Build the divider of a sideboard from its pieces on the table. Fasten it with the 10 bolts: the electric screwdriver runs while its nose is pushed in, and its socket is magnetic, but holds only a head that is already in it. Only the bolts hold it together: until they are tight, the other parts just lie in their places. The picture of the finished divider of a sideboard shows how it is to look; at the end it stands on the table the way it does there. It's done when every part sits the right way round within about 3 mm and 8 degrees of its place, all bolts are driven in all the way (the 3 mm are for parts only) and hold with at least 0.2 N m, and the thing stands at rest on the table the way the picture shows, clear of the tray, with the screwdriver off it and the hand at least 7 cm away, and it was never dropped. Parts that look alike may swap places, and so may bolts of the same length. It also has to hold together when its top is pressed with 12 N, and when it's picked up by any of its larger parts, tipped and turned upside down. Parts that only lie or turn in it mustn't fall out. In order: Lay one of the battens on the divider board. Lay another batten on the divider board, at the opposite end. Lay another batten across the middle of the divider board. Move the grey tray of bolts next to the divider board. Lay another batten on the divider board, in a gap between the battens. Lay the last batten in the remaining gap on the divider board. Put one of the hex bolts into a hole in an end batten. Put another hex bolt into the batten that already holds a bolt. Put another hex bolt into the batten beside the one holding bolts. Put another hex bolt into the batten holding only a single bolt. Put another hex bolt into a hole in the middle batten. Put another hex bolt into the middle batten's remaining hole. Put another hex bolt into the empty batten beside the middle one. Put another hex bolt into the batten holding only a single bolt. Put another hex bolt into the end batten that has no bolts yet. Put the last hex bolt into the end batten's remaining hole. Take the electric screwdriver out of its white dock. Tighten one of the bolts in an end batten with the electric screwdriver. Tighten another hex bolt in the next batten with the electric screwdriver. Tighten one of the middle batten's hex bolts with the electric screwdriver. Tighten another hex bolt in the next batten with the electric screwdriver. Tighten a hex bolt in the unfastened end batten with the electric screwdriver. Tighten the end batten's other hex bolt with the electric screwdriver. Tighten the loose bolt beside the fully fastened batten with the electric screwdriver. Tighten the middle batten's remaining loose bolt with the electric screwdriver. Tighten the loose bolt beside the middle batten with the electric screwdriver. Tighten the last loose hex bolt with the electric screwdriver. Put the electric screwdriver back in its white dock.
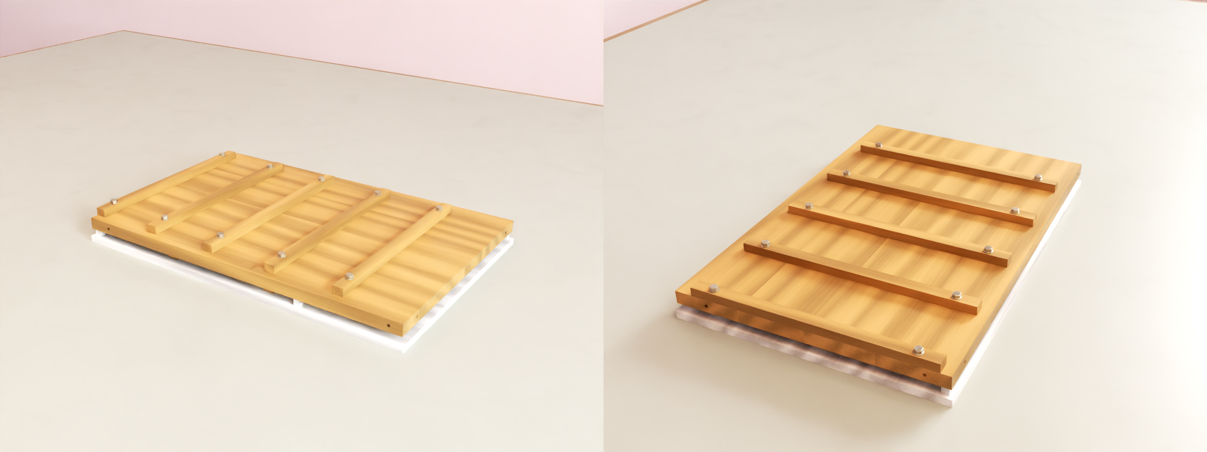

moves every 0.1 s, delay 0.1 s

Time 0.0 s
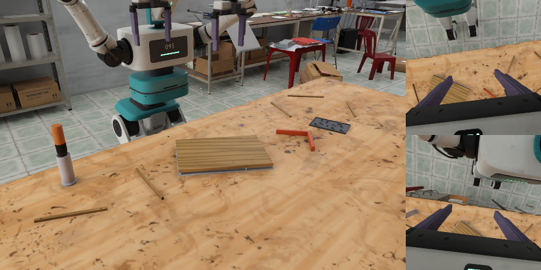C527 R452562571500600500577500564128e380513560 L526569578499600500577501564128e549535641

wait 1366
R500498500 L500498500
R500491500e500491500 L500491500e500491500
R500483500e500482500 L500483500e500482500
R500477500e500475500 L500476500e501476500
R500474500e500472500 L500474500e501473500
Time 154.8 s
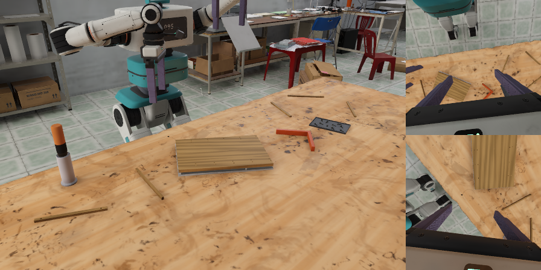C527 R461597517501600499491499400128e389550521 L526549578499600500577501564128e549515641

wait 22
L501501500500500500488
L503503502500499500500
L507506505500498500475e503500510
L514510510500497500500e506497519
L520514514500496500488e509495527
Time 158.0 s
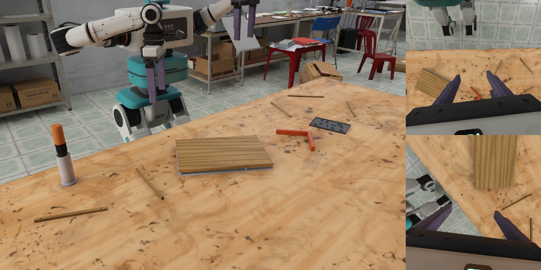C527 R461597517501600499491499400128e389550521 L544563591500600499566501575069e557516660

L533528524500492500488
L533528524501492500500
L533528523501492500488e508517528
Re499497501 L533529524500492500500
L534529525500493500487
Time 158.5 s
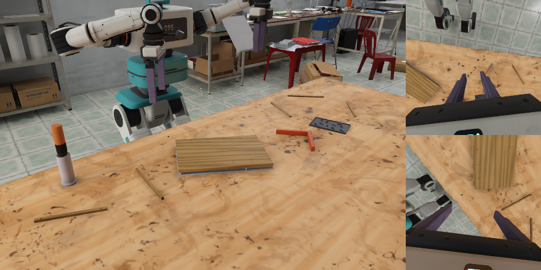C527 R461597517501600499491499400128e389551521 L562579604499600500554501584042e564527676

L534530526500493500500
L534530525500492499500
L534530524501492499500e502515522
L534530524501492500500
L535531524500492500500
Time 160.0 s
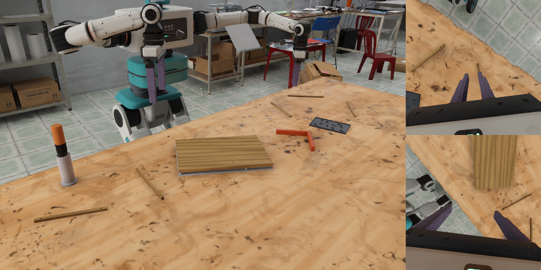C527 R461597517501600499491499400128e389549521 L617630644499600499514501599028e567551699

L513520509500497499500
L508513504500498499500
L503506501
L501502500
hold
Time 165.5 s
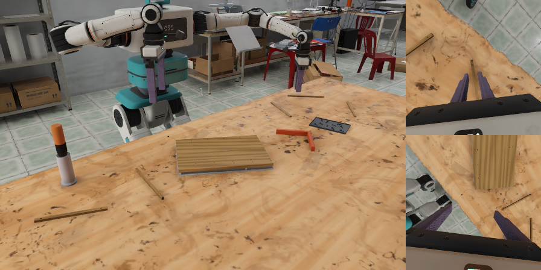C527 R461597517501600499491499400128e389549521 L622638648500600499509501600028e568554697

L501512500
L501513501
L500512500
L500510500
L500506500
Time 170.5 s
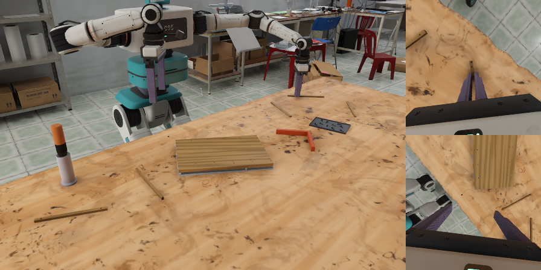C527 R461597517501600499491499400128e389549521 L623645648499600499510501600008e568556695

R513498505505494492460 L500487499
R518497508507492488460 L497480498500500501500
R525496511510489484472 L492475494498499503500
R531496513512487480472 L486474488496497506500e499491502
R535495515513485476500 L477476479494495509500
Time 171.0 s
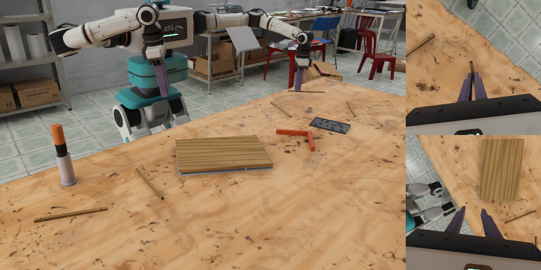C527 R470596521517598512505511401047e387552521 L621637646498600498509502600008e568554697

R537495515512485473500 L470478472492494512500
R537496515511486472500 L465480468491493515500
R537495516510487471500 L462480464489492517500
R536496516509488470500 L461481463489492518500
R536497515508489470500 L461482463490492518500
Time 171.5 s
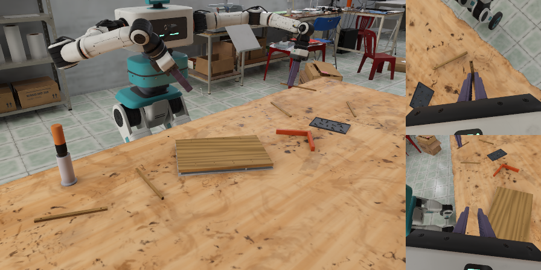C527 R490593530552574541540521411027e385563521 L605625631477595481494518598008e568552696

R535499515507490471500 L460482462490492518500e501500496
R533500515506492473500 L459481462490493519500
R529500515504495477500 L460480463491493519500
R525501514503497482500 L462481463492493519500
R520503512502498489500 L462481462492494520500
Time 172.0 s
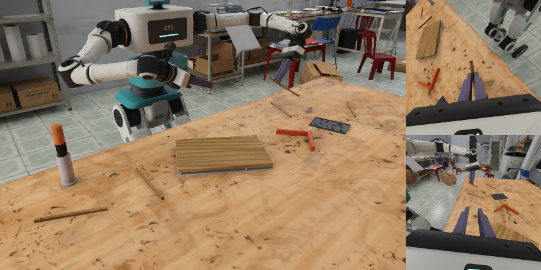C527 R508593538572536560562505422027e390580524 L583615610451578460472530591008e568554694

R515504509501499494500 L462480460492494520500e502504491
R510503506 L461481461492494520500
R505503504500500499500 L461481463492495520500
R503502502 L462482464493496520500
L462482464493496520500e502510487
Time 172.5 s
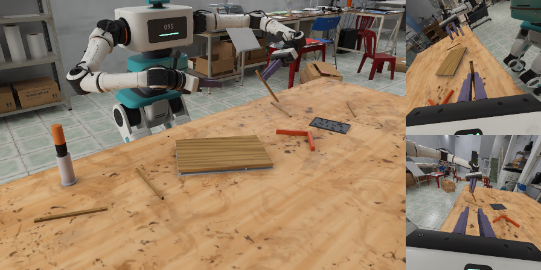C527 R515594543574526562564500423027e394586525 L564605591434552446453529584008e570557689

R500500500 L462482464493496521500
L464482464493497521500
L464482465494498521500
L464482466494499521500e500518476
L465483466494499521500
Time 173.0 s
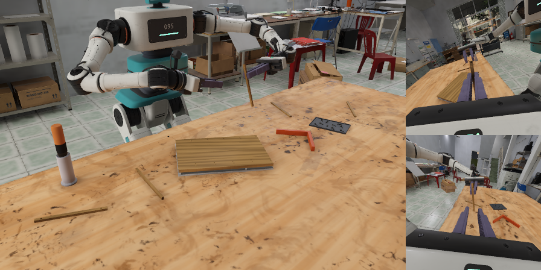C527 R516594543574526562564500423027e395586525 L542594569424513437439516577008e570565680

L467485465494500520500
L471487470495500517500
L476489477496500514500
L484492485497500511500
L490495490498500507500e496507490
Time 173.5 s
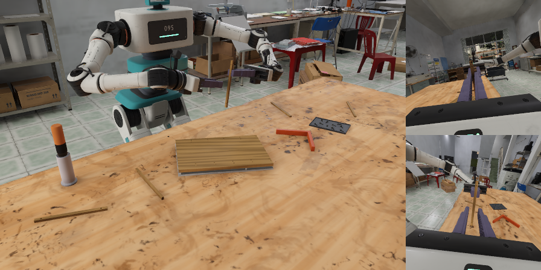C527 R515594543574526562564500423027e395586525 L525586552425480437436502577008e568577665

L495498495
hold
hold
hold
hold
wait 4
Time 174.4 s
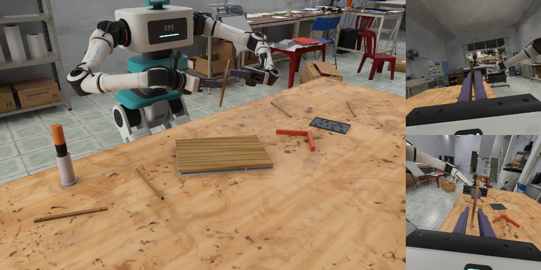C527 R515594543574526562564500423027e395586525 L523585549426474438436500577008e567579662

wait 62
R501500501
R504500502
R507502504
R510503506
R511503508
R510502508
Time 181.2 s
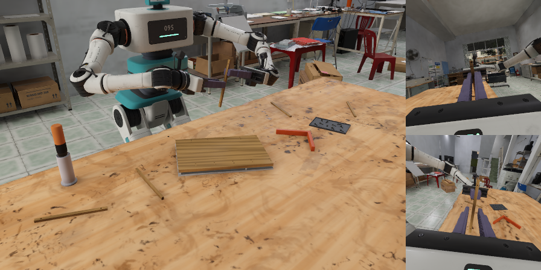C527 R518595545574526562564500423027e397587525 L523585549426474438436500577008e567579662

R507502505
R504501503
R502501502
hold
hold
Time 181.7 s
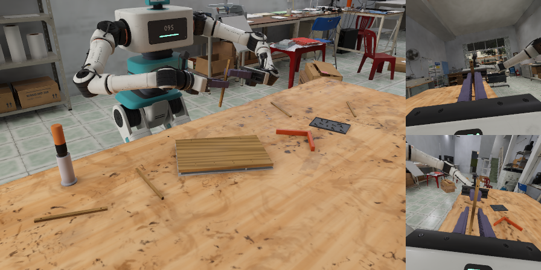C527 R522596547574526562564500423027e399588525 L523585549426474438436500577008e567579662

R500500499501501500474
hold
hold
hold
hold
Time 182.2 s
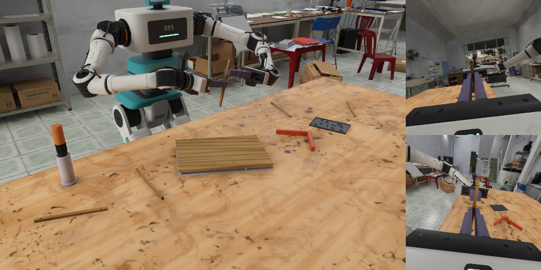C527 R522596547575525561563500423008e399588525 L523585549426474438436500577008e567579662

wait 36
L500500500500500500518
hold
hold
hold
hold
hold
hold
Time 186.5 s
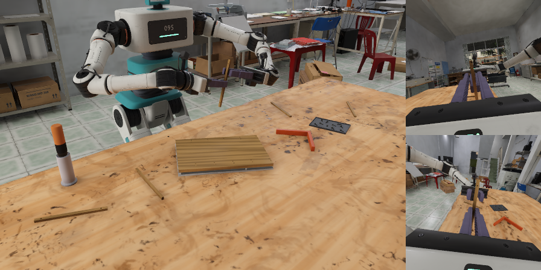C527 R522596547575525561563500423008e399588525 L523585549426474438436500577026e567579662

hold
L501500501
L503500503
L506502506
L511504510
R499501500499499500500 L516506513
R498502497497499500500 L520508517500500498500
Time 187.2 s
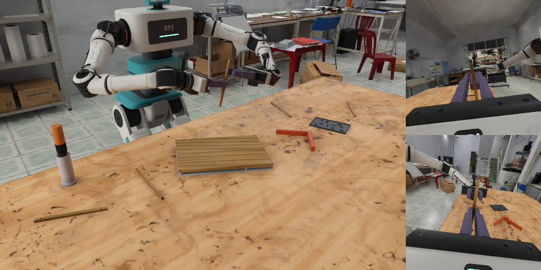C527 R522596547575525561563500423008e399588525 L526586552426474438436500577026e568579664

R497504492493499502500 L521508520502500494500
R493508486488497504500 L519507521504500489500
R489511481483495505500 L516505520506500483500e507472521
R486515474478493507500 L512504518509500477500
R483519469474491509500 L510503518510501472500
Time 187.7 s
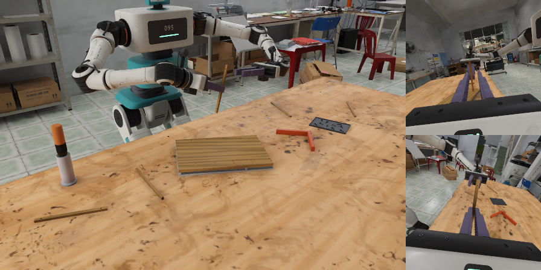C527 R518600540569542558568487428008e400583524 L536590563423495436436507576026e570572674

R481521467472489510500 L509505519511502469500
R480523465472488510500 L509506520512503468500
R480523463473486511500e515476496 L510506520513504469500e498461508
R480523462474485512500 L511507520514506469500
R480523462474484514500 L512507521514507469500
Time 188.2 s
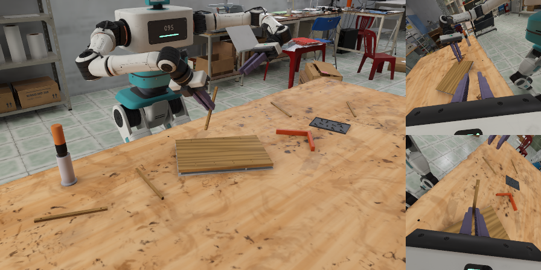C527 R508612521547578541586471458008e406571521 L541593574434551445449523583026e570552683

R480524463476483515500 L512508522514508469500
R479525463478483515500 L513508523515509470500
R479526464479483515500 L514508523516509471500e492468484
R482526468482484514500 L514508523517509472500
R486525474486486512500 L513507522517510474500
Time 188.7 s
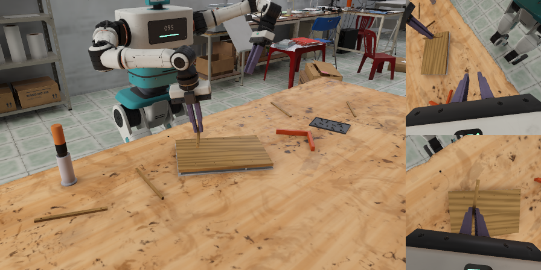C527 R497625501514598513599487498008e417564522 L548597586468591474475519595026e567535680

R490524482490490509500 L511506519515509478500
R493522488494494506500 L509504515512507483500
R497517494497497503500 L506503510508504488500
R500513498 L503502506505502493500
R500508500
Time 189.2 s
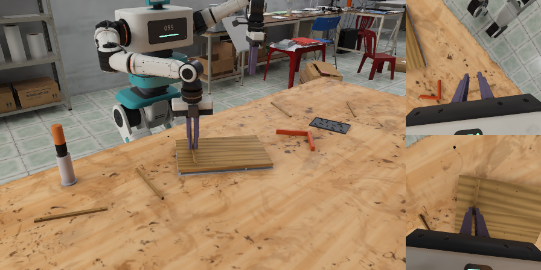C527 R493636493500600501599500513008e424565523 L553599595498600498491502600026e563524670

R500504501 L500500501
R500502501 L500500500500501500500e499496500
R500501500
hold
hold
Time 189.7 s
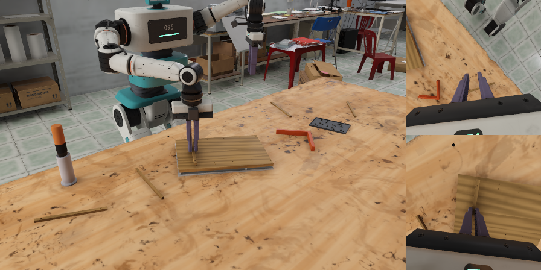C527 R492638493500600500599500512008e424566523 L554599595500600499492501600026e562523669

hold
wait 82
R501501500499500500500
hold
R500502500
R500503500
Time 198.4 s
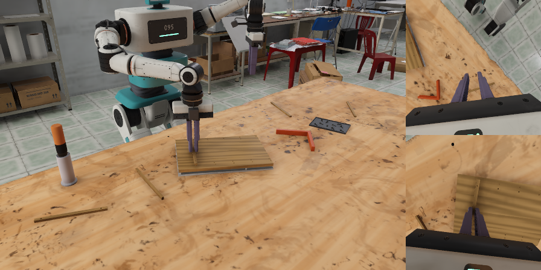C527 R493638493500600500599500512008e424566524 L554599595500600499492501600026e562523669

R499503500
hold
R499501500
hold
hold
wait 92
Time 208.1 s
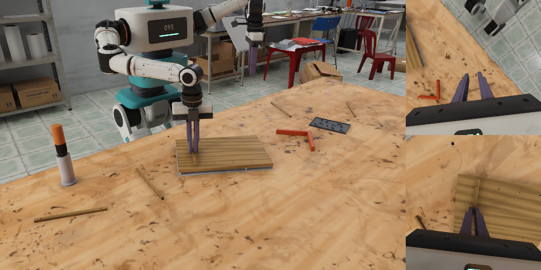C527 R493639493501600500599499513008e423567523 L554599595500600499492501600026e562523669

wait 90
R500501500500500500516 L501501500500499500500
L503502499500496500500
L507505499500491500504
L512508499500484500500
L518512499500478500500
R500496500 L525515498500471500500
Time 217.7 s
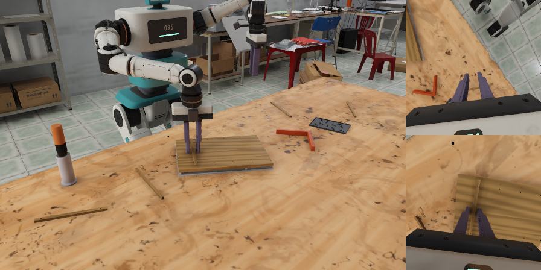C527 R492640493501600500599499513024e423567523 L557601595500600499478501598026e563524669

R500492500 L530518498500464500500e506514498
R500487500 L532523498500461500500
R500484500 L532526497500461500500e507521496
R500481500 L532527497500460499500
R500482500 L532528498500460499503
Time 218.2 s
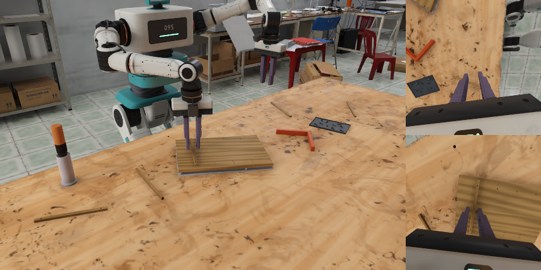C527 R492635493501600499599499513024e423565523 L572612594500600500423500564030e566531667

R500486500 L532528497500461499500
R500492500 L531529496500462499500e505521490
L528529496499465499497
L524528498499470499500
R500500500 L518523499500478499500
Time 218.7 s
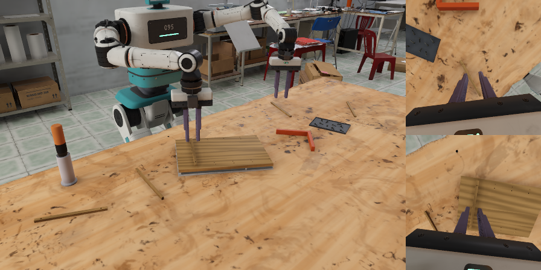C527 R492628493501600500599499513024e422561523 L589628592500600500400500496033e568541662

L512518499500485499500
L506512499499492499500
L502507500499497500500
L500503500500499500500
hold
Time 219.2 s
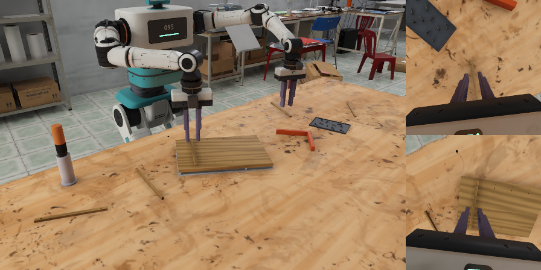C527 R492628493501600500599499513024e423561523 L594637592501600500404501471028e568546659

L500500500
hold
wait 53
L500502500
L500505500
L500508500
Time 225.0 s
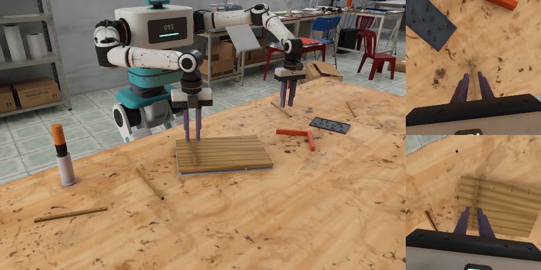C527 R492628493501600500599499513024e423561523 L594637592501600500404501470028e568546658

L500512501
L500514501
L500513500
L500510500
L500506500
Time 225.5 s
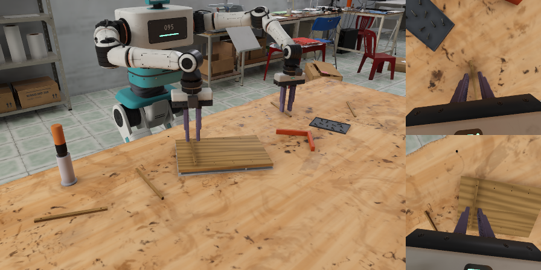C527 R492628493501600500599499513024e423561523 L594644592500600500404501470028e569550657

L500504500
hold
hold
L500500499500500500472
hold
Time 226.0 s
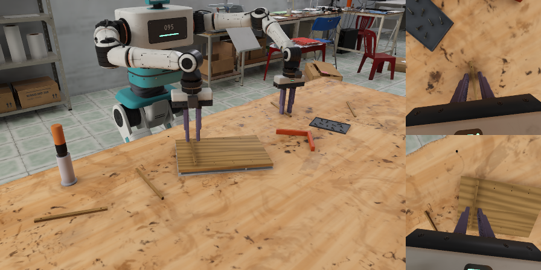C527 R492628493501600500599499513024e423561523 L594646592501600500404501470028e569551657

L500500500
hold
hold
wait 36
R500499500 L500498500
R500497500 L500495500
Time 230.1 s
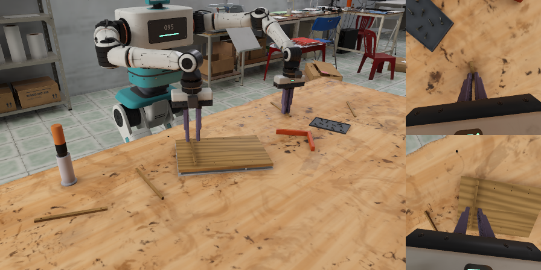C527 R492628493501600500599499513024e423561523 L594646592501600500404501470008e569551657

R501494500 L500491500
R501493500 L500486500
R500494501 L501480500
R499494501 L501475500
R500496500 L500475501
